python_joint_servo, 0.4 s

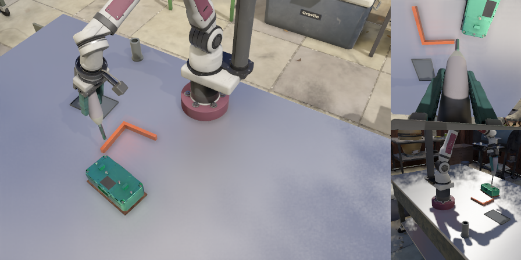R joints 10 15 99 -40 76 71, 367 -134 251, -1 -30 -95, 100 -7 1, 38. Camera 783 442 936, -54 -34 -77, -52 86 -1
arm.servo_j([0.166, 0.265, 1.733, -0.706, 1.329, 1.243])
arm.gripper.move(0.038)

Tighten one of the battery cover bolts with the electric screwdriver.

arm.servo_j([0.028, 0.409, 1.587, -0.744, 1.312, 1.193])
arm.gripper.move(0.028)
